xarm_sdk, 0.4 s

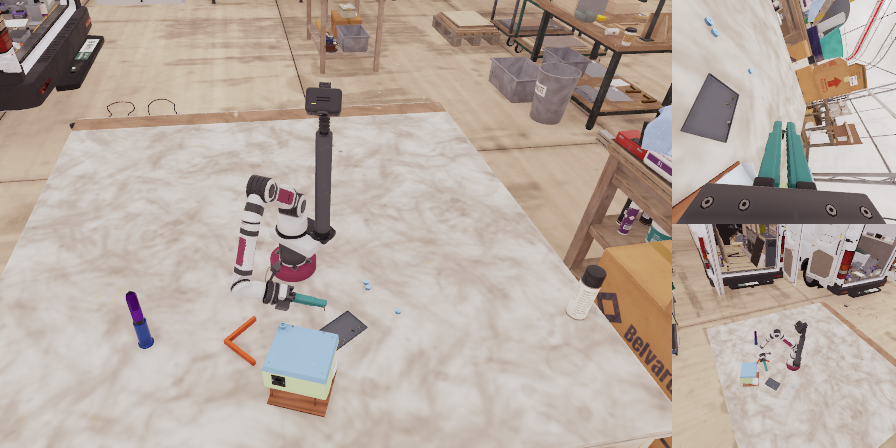R 227 294 191, -58 75 -32, 15 48 86, 6. Camera 1042 869 1292, -65 -43 -63, -57 82 3
arm.set_servo_cartesian([227.4, 294.2, 190.5, 110.2, -23.3, -150.3])
arm.set_gripper_position(66)

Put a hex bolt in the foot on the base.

arm.set_servo_cartesian([251.7, 290.3, 209.5, 105.4, -34.3, -160.3])
arm.set_gripper_position(1)
